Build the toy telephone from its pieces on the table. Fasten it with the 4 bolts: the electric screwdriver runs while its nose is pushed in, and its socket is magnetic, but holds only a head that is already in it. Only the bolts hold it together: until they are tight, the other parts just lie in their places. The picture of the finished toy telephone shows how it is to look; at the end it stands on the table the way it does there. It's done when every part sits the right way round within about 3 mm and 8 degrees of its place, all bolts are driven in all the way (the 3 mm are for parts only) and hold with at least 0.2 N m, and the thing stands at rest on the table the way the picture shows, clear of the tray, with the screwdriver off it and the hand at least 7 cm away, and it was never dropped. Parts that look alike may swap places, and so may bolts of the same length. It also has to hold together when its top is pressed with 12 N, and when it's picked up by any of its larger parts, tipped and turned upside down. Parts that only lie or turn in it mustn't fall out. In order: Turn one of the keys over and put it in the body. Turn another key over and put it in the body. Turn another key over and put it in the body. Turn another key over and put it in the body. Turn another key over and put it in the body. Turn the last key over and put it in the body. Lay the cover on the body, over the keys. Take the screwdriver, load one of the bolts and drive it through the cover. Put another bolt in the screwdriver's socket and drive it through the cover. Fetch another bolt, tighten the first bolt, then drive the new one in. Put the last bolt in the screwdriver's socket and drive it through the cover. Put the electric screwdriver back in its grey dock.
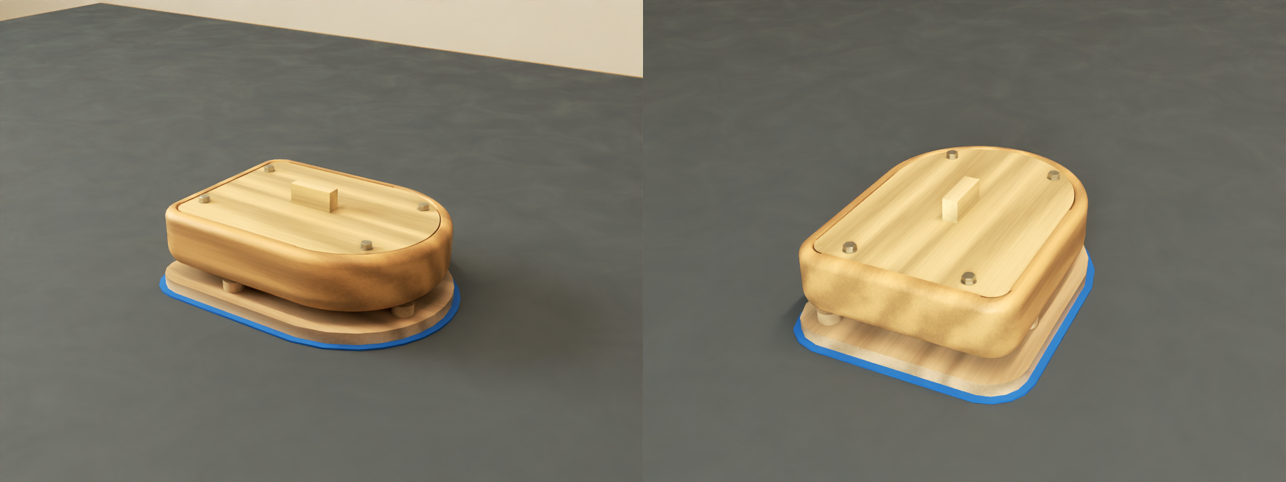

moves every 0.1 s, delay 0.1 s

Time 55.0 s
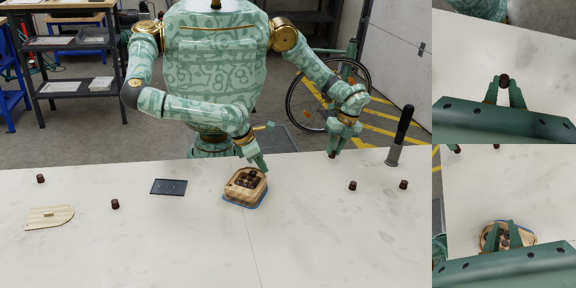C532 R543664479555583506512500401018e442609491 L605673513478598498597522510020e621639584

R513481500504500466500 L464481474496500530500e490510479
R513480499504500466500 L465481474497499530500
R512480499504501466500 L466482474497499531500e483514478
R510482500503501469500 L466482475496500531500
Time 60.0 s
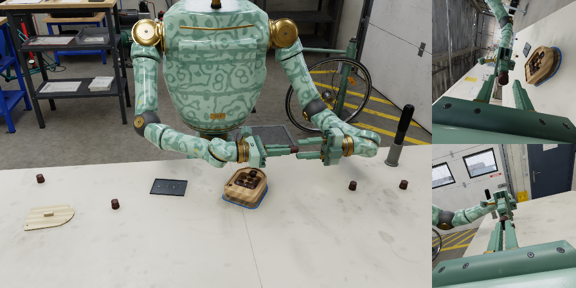C532 R559648480599504511511500401007e445645514 L567648481401505488505600500038e598652556

R489508501498500519500 L530512502503500479500e523485499
R485511501497500525500 L532515502503500473500
R482513502497499530500 L533516502503500469500
R479512502497500532500 L534517503504500467500e521483499
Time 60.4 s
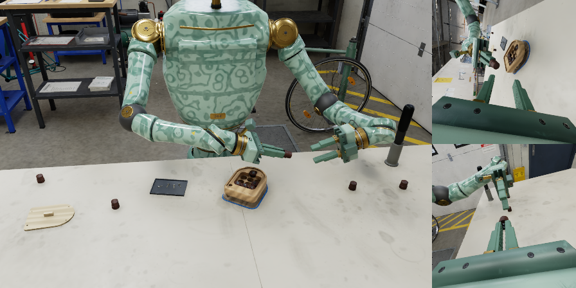C532 R554652481593535511512499401007e437633503 L580654481409539489539592504038e608645555

R478512501496500533500 L534517502504500467500
R477512500496500533500 L534516501504500467500
R477511500497500534500 L535514501504500467500e511486496
R477509502497500534500 L535513502504500467500
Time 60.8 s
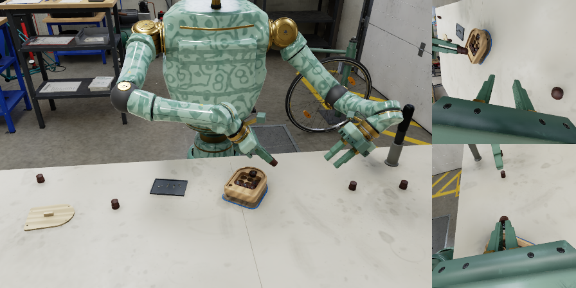C532 R544658481565575507511499401007e437609491 L596662482439579493579561509038e616638555

R476508502497500533500 L536512501503501467500
R477509502497500532500 L534510501503501470500e502495496
R479510502497500530500 L529508501503500474500
R483510502498500524500 L522507501502500480500e505494499
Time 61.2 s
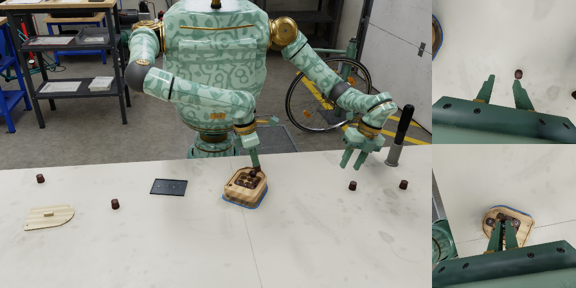C532 R534662481522597502511499401007e450592488 L611667483482598498598518511038e619634553

R488511502499500517500 L514504501501500487500
R493511503499499510500 L507502501501500493500
R497509503 L502501501500500497500
R499506502500500501500
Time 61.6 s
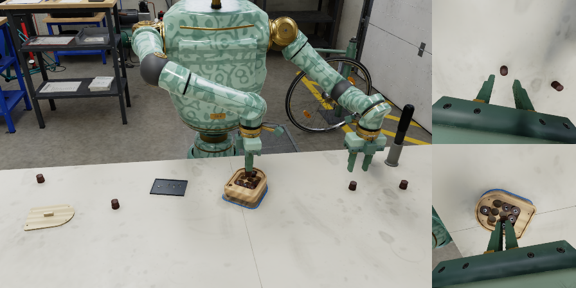C532 R529667481501600499512499401007e461587490 L617669483500600500599500511038e620632553

hold
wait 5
L500499500
hold
hold
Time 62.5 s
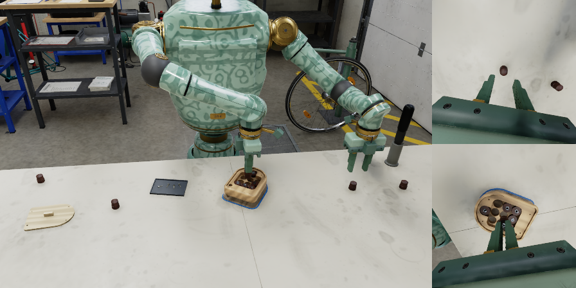C532 R529668481500600499512499401007e462588490 L617669483500600500599500511038e620632553

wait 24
R500500501 L500501501
R500503501 L499505501
R500507501 L499509501
R499512500 L500515500
R499514500 L501519500
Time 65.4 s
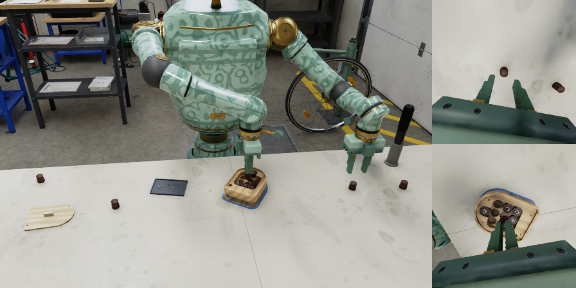C532 R529670481500600499512499401007e462589490 L617671483500600500599500511038e619634553

R499512500 L499520500
R500510501 L499518500
R500509501 L499515500
R500508500 L500512501
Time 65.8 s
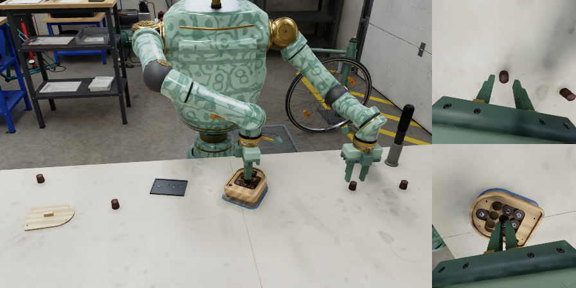C532 R529676481500600499512499401007e463593491 L617680483500600500599500511038e616638554

R500505500 L500508500
R500503501500500500506 L500505500500500500478
L500502500
hold
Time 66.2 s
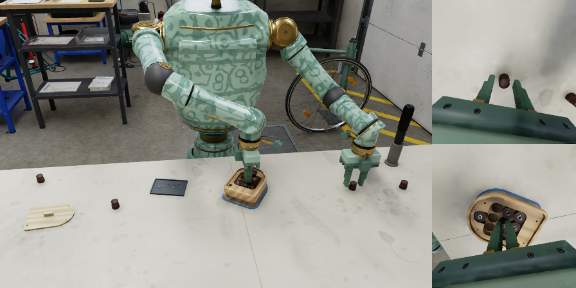C532 R529679481500600500511499401013e463595491 L617684483500600500599500511033e614639554

L500499500500500500493
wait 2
R499498500
R500495500
R501490501500500498505 L499498501
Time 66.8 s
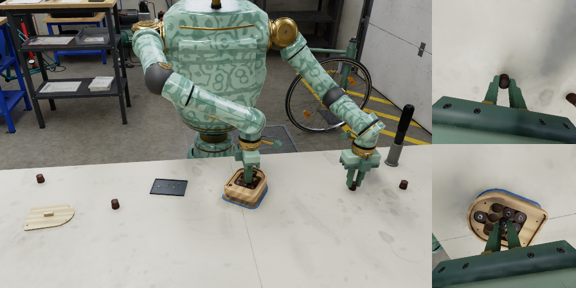C532 R529678481500600499511499401013e463595491 L617684483500600500599500511020e614639554

R504484501501500494500 L499495501
R508480500502500489500 L499491500
R511477499502500482500e469506495 L497484500499500502500
R514475499503500475500 L492479500499500506500
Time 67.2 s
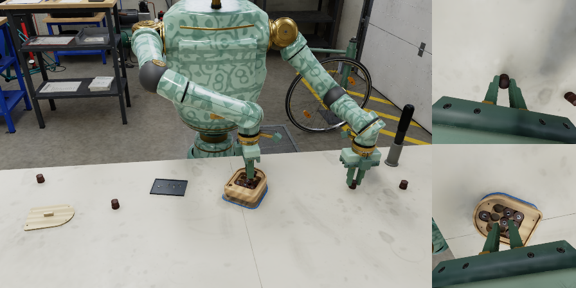C532 R531672481509600501512500401018e458593490 L617682483500600500599500511020e615639554

R517475499504500470500 L485476500499500512500e506493498
R519474499504500467500 L477474499499500518500
R519473499504500467500 L471474498498500523500
R518472499504500467500 L466474498497500528500
